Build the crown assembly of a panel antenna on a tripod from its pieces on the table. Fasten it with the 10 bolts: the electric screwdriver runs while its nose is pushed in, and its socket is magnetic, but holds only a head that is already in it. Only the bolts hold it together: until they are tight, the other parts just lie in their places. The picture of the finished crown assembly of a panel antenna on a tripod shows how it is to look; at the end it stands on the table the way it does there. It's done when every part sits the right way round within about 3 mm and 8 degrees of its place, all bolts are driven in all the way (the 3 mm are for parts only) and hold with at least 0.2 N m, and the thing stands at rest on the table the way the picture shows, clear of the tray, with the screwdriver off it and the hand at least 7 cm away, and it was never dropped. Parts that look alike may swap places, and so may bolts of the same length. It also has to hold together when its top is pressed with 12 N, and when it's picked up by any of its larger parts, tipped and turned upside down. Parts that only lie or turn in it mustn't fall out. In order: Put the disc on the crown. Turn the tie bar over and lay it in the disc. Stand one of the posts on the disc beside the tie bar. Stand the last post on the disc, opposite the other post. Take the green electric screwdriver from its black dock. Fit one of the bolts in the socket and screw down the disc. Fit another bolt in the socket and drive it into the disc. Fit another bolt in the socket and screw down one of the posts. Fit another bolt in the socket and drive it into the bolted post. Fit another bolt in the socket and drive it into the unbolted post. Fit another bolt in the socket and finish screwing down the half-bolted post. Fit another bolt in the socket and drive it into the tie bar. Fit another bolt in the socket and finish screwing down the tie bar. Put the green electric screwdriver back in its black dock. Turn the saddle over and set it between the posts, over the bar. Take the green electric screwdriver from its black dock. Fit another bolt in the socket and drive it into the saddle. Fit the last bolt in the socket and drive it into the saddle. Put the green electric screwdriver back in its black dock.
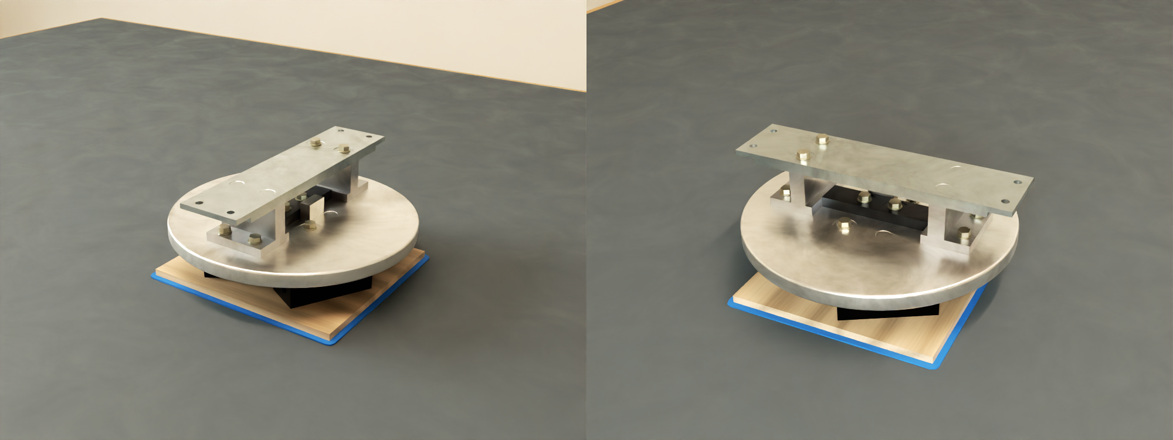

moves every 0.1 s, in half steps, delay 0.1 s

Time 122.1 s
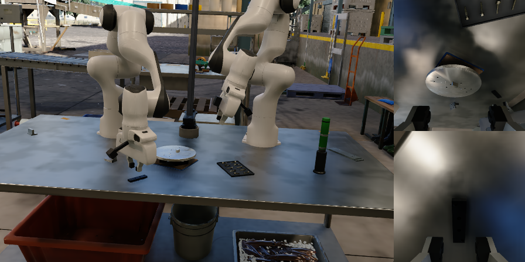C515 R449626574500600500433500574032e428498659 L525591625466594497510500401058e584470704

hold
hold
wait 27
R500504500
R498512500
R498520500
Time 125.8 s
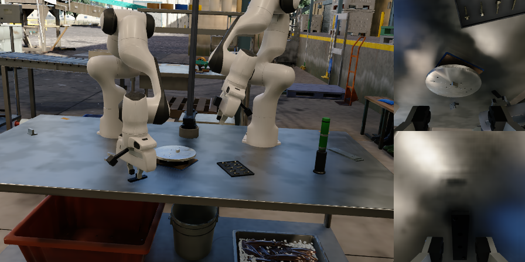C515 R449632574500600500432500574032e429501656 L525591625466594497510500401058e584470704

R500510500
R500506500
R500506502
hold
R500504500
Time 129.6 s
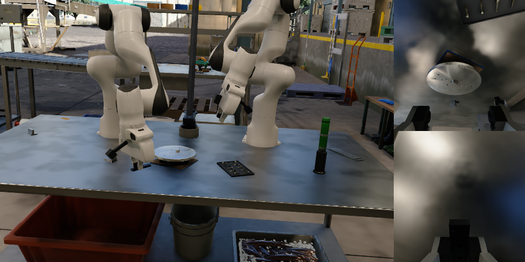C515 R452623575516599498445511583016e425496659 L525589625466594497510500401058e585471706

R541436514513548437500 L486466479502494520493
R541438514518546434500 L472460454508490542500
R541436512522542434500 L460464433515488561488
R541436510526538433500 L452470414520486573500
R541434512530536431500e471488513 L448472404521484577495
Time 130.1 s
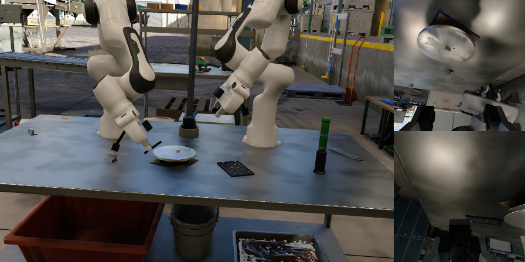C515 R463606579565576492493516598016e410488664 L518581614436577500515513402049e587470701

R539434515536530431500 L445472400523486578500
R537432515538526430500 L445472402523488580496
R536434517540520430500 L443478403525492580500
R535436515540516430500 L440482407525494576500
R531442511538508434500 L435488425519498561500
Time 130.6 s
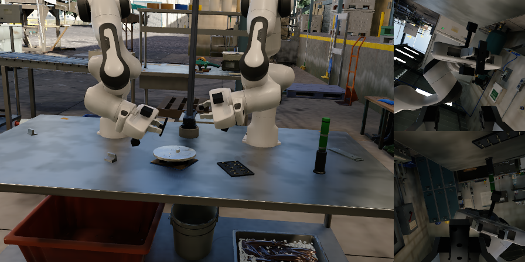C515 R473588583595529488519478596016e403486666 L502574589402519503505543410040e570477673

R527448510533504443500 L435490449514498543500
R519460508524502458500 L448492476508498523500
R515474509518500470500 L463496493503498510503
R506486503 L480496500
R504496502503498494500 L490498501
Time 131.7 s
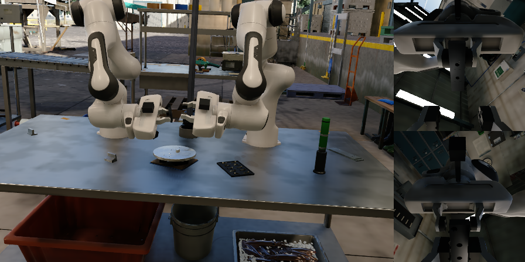C515 R479578585599493488506450586016e398490662 L488571580400492503494550414038e559487658

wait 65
L492498501
L478496502
L466496503500500502500
L464496501
L470496501
L482496500
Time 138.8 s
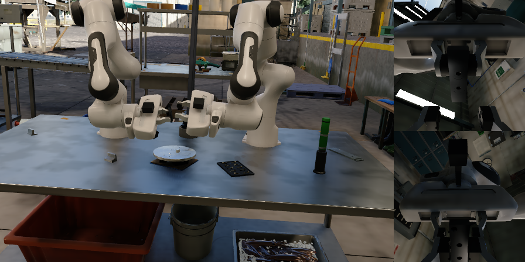C515 R479578585599493488506450586016e398490662 L483571581400492503493550414038e557488658

L488498501
L486498501
L484498503
hold
L496502502
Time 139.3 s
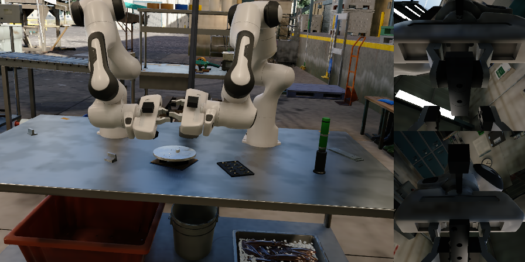C515 R479578585599493488506450586016e398490662 L478570581400491503493550414038e556488658

hold
L498500500500500500462
hold
hold
hold
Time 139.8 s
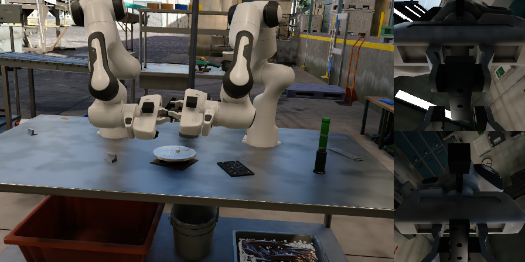C515 R479578585599493488506450586016e398490662 L477570581400491503493550414020e556488659

hold
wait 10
R500500500500500500515
R500500500500500500513
hold
L502500500
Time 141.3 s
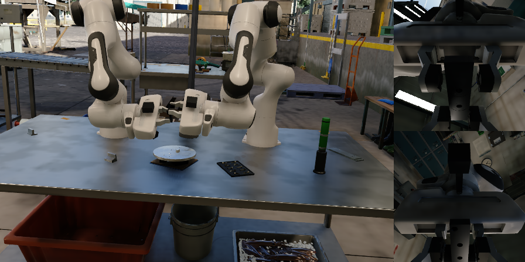C515 R479578585599493488506450586030e398490662 L477570581400492503493550414017e556488658

R496500500
R486502501
R474504502
R460504503
R456504504
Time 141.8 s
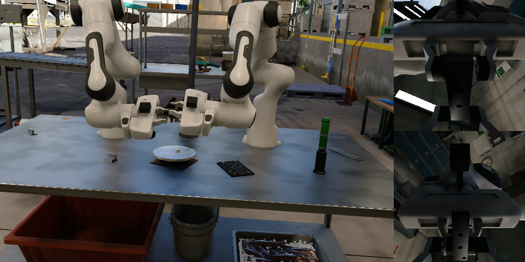C515 R475578586599493488507450586029e398489662 L478570581400491503493550414017e556488658

R464504503
R478504504
R488502503
hold
hold
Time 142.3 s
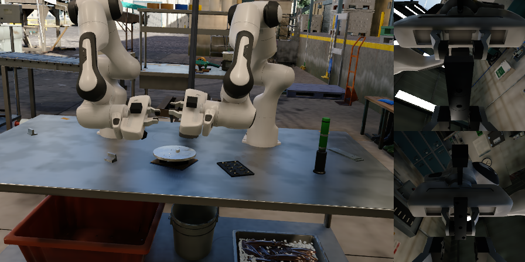C515 R468579587599493488507450586029e395489663 L478570581400492503493550414017e556488658

R500500500
hold
L500500500
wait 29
R498500500500500500505
R490506505495500508500 L498504498503500492500
R481514510490500519500 L498508496506498481500
R470522519483500532500 L496512496509496465500
R458530528478498544503 L494520495512496453500
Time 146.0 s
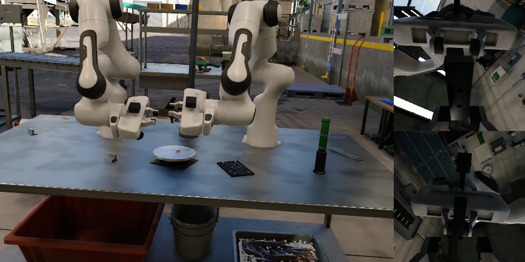C515 R465581588599501488511455589034e395487665 L477571580400500502499553415017e556487660

R447532539471492555500 L492530499515492442500
R440536545469488561504 L493540507516488434500
R436540548467484565500 L494546521516484430500
R436544548470480567504 L499554532516482428500
R436544546474474567500 L502560552512480431500
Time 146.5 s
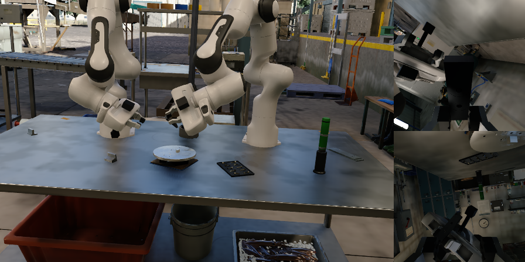C515 R450591599588547491516489598045e401478680 L476581583415553497537556426017e555483669

R434546548476470566504 L504564568508480435500
R432546550479468564500 L503566578505480443500
R432548550481466564504 L503566578504480449500
R432544548485462563500 L503568578502482452500
R434538546491460563503 L503568576500482454500e453512540
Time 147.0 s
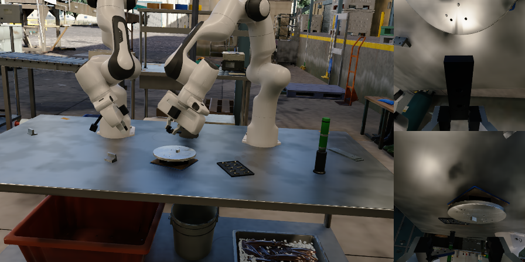C515 R432603612550586497486512598053e406474692 L477598601455589490574531440017e549482678

R441532541495462557500 L504568574500482456500
R451532536498466548500 L506566572499484460500
R464524527499474536500 L505560558497488470500
R475518518500484526500 L502552542498490480500
R485508509499492514500 L504540522499494488500
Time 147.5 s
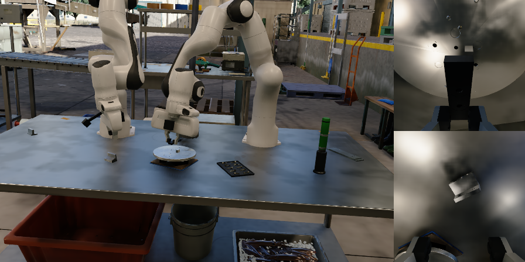C515 R419610621511599503455502589056e407473694 L478615618489598485588503452017e536486689

R492504505501498506504 L503528508
R498500500 L500514502
R500500500500500500500 L500506500
R500500500500500500497
L500500500
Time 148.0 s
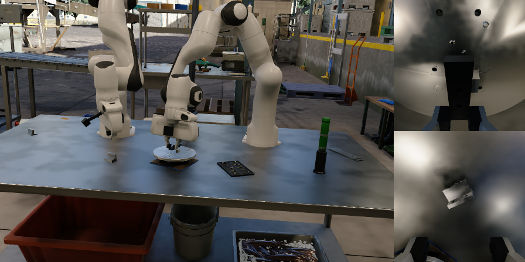C515 R418611622506600503453500588060e406473694 L479620620493599485589499454017e531490691

hold
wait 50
L498500500
L496502498
L496504498500502502500
L498508498
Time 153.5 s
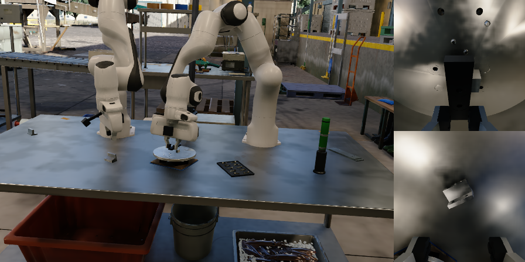C515 R418611622506600503453500588057e406473694 L478620620493599485589500454017e531490690

L500510500
L500510500
L500508500
L500508500
L502506498
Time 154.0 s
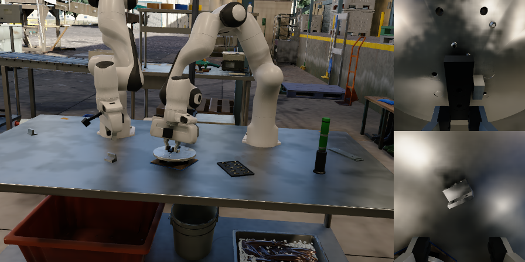C515 R418611622506600503453500588057e406473694 L478622620492599485588500453017e530491689

L502506498
hold
L500504500
hold
L502502500
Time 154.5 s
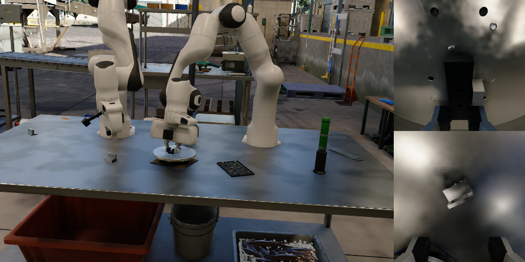C515 R418611622506600503453500588057e406473694 L478624619491598485588500453017e529492688

hold
L500502500
hold
L502502500
L502502502
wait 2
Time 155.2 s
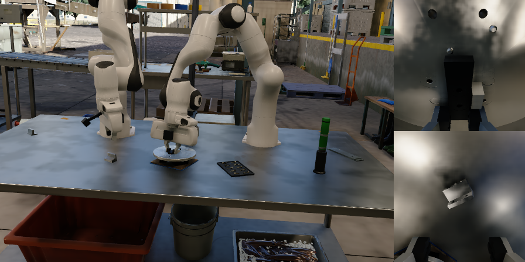C515 R418611622506600503453500588057e406473694 L478624620491598485588500453017e529492688

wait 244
L500502500500498500500
L500502498e493506509
hold
L502504498
L502504500
L500504500500502500500
L498504500500504498500
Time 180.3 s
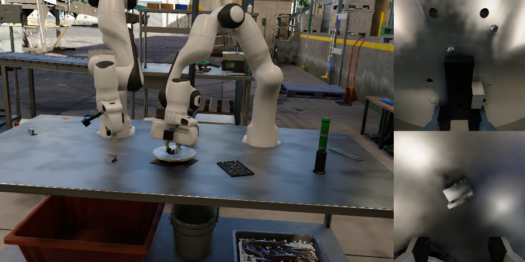C515 R418611622506600503453500588057e406473694 L478624619492598485589500454017e528493689

L496504502
L496504500500500500500
L496504498500496502500
L498504496
L499504494
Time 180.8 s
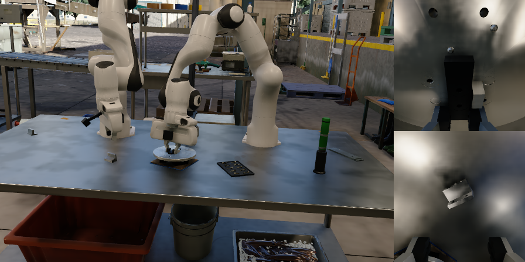C515 R418611622506600503453500588057e406473694 L478624619492598485589500454017e528493690

L502504496500500500500
L502504496500502500500
L500504498
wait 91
R500500500500498500500 L500504498500500500515
R500500500500490498500 L500504498500500500509
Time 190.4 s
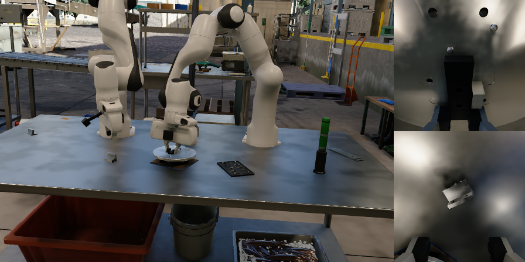C515 R418611622506600503453500588057e406473694 L478624619492598485588500453017e528493689

R500502500500478498500
R500500500500504502500 L498500500
R500500500500516502500
L500500500
R500500500
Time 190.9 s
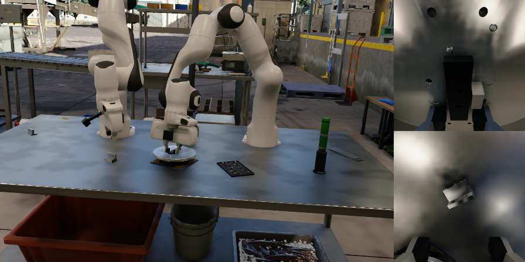C515 R418611622506600503452500588057e406473694 L478624619492599485588500453026e528493689

L500500500500500500503
hold
hold
L500500500500500500496
hold
hold
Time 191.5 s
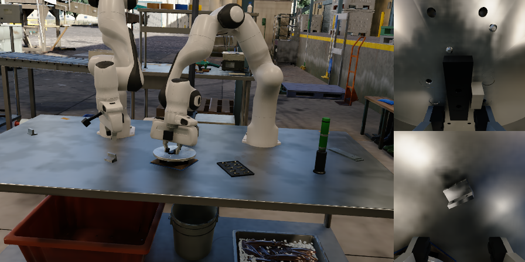C515 R418611622506600503452500588057e406473694 L478624619492599485588500453025e528493689

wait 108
L500498500
L500494500
L500492500
L500490502
L500490502
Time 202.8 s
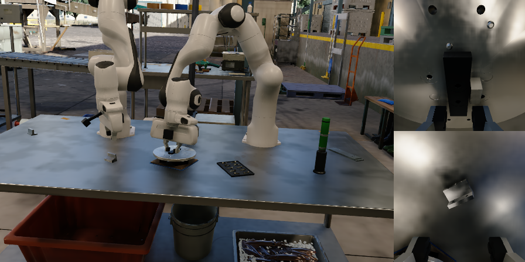C515 R418611622506600503452500588057e406473694 L478623619492599485588500453025e528492690

L500490500
L502494498
L502496500
hold
hold
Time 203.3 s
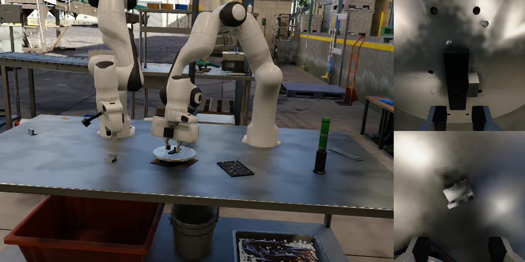C515 R418611622506600503452500588057e406473694 L479621619492599485588500453025e530491690

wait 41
R500500500500496500500
R500502500500486498500
R500504498502472498500 L500496500
R500506498502456496500 L500490500
R500506498501444494500 L504480500
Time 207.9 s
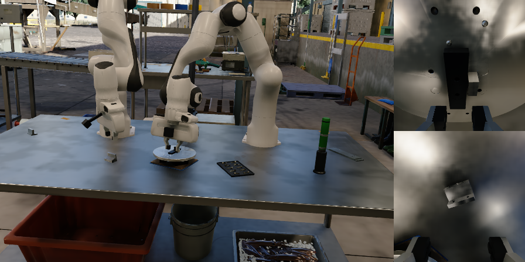C515 R418612621507600505439500580057e406473693 L479621619492599485588500453025e530491690

R498508500501434492500 L512468499
R498506498499428492500 L525460492
R498506496499426490500 L544458478504500498500
R498506498499426490500 L563460464506500497500
R496506498499428488500 L581464457506498497500
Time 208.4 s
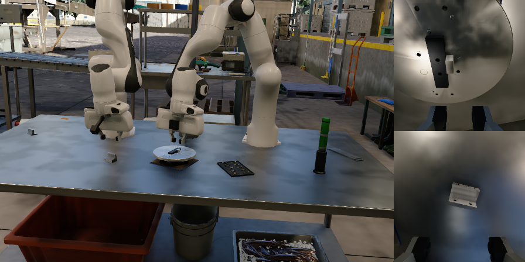C515 R417613621510599510404507527057e405474690 L486612616493599486588500453025e537485691

R498504496497428488500 L588468454506500495500
R498506496497426488500 L590470454506500495500
R496508498497426486500 L590470452506500497500e549480486
R496508498497428484500 L590470450508498497500
R498506496497428484500 L588470450508498495500
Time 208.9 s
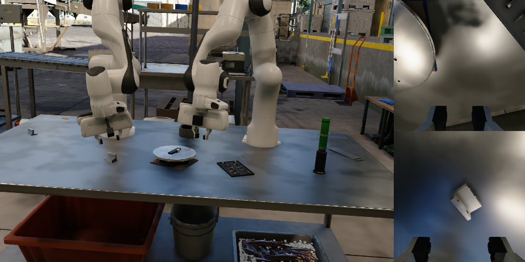C515 R417615620513598516410519460057e403475686 L509603604495599491588500453025e552478686

R500506498497428484500 L588470448506498495500
R498506498496428482500 L590470450506500495500
R498506496494430482500 L594472452506500495500
R498506498494430480500 L592472454506500497500
R498506496494428480500 L583474457506500497500
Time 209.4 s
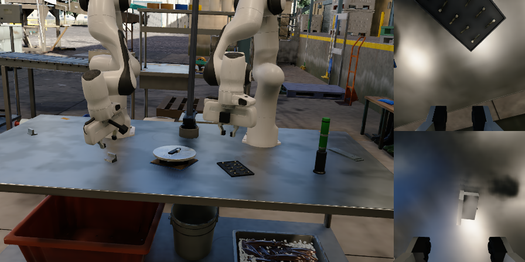C515 R416617620516596522459527413057e401477682 L533595591498600497588500453025e564475682

R496506496494428478500 L565478464
R498506498494430478500 L544486476504498498500
R498506498492430477500 L527492486
R498508498492430477500
R498508498492432475500 L502498498500500498500
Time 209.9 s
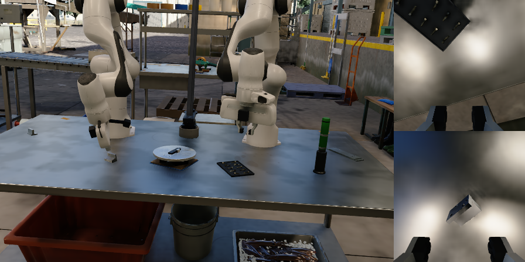C515 R416619619519594528528522407057e397479679 L547591584499600500589501454025e568475680

R498510496492432475500e471512484
R498514496492434475500 L500500500
R500520498492442477500
R500526498494456482500
R500530502497476490500
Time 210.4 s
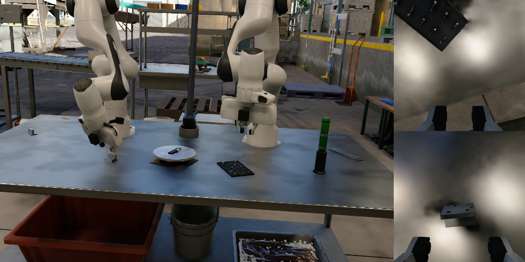C515 R415622618522592533579503439057e390482674 L547591584500600500588500453025e568475680

R500524504498492496500
R500514502
hold
hold
hold
hold
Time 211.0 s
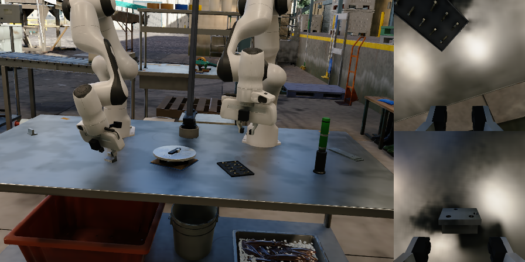C515 R415627619522592533583500444057e387485670 L547591584500600500588500453025e568475680

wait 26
R502506502
R505514506
R505520508
R505518506
R502514504
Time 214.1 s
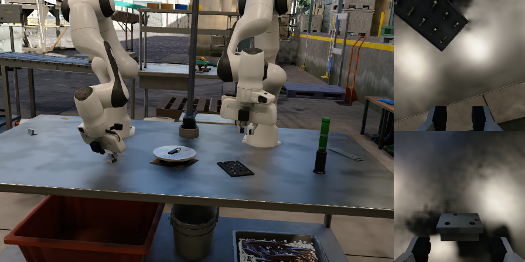C515 R416630620522592533583500444057e386487668 L546591584500600500588500453025e568475680

R500510502
R500508502
R504508502
R504508502
R502506502
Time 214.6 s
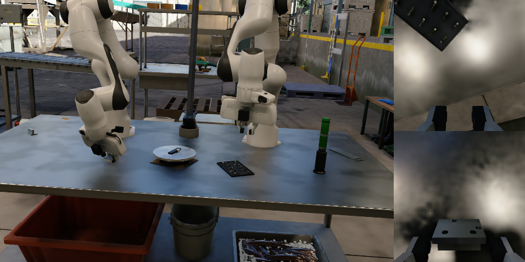C515 R417632620522592533583500444057e386488666 L546591584500600500588500453025e568475680

R500504502
R502504502
hold
R500502500
R500502500
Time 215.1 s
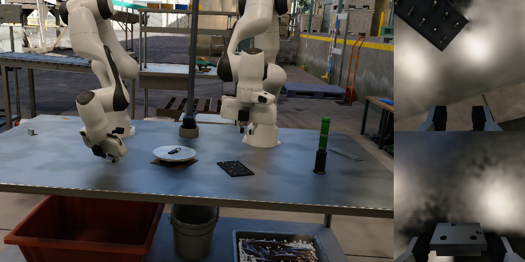C515 R417633621522592533583500444057e386489665 L546591584500600500588500453025e568475680

hold
R500502502
R500500500500500500460
R500500500500500500460
R500500500500500500460
R500500500500500500460
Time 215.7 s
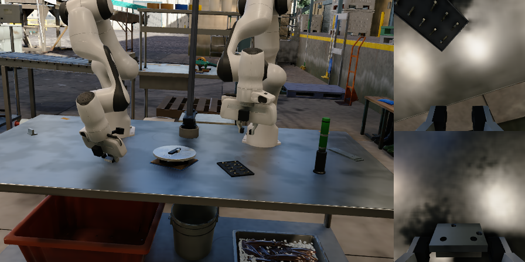C515 R417634621522592533583500444047e385489665 L546591584500600500588500453025e568475680

R500500500500500500490
R500500500500500500490
R500500500500500500490
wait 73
R500496500
R500486500
R504472496
R511460485
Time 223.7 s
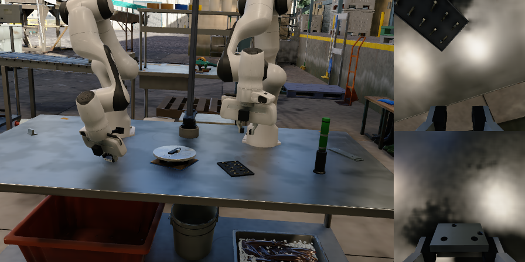C515 R417633621522592533583500444043e386489666 L546591584500600500588500453025e568475680

R524452472496498502500
R542448456492498505500
R555448445490498505500
R561450439488500505500
R563454436488500505500
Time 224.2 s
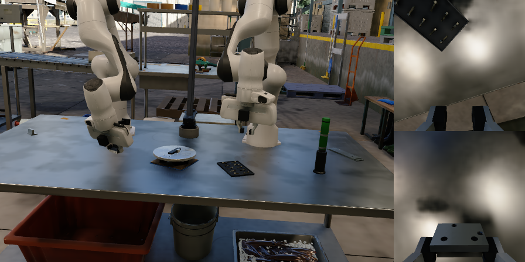C515 R425620612519594529584500445043e392484671 L546591584500600500588500453025e568475680

R569456434487500507500
R573458439481498510500
R582460455469498515500
R582468475460498522500
R574484502454498526500
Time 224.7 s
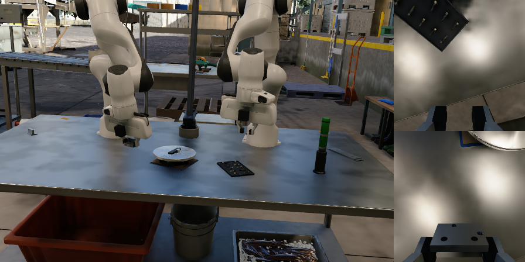C515 R444609596511599513584498445043e401483671 L546591584500600500588500453025e568475680

R566498520450496526500e565486535
R561502535450496524500
R554504544456496524500e557492535
R546506546460496524500
R543508553458496526500
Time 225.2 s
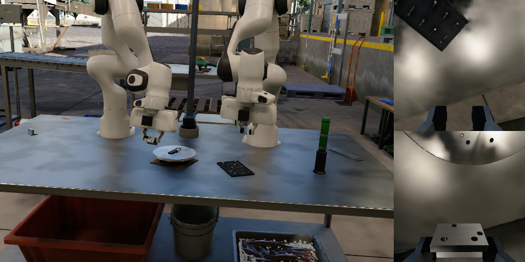C515 R461607601488595472585496448043e416479679 L547591584500600500588500453025e568475680

R543508558452498528500
R548508566449498533500e557504529
R552506572443498535500
R555504576439498537500
R555510578439498539500
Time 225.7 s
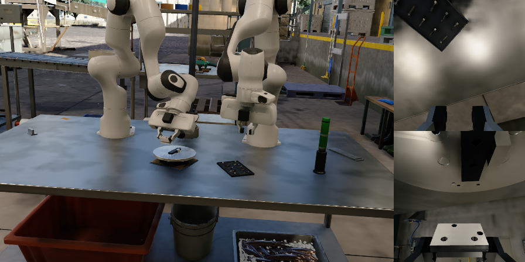C515 R473609617467568434588496452043e430480686 L546591584500600500588500453025e568475680

R553518574445498537500
R542526565454498530500
R528530550468500521500
R514532527
R503526510
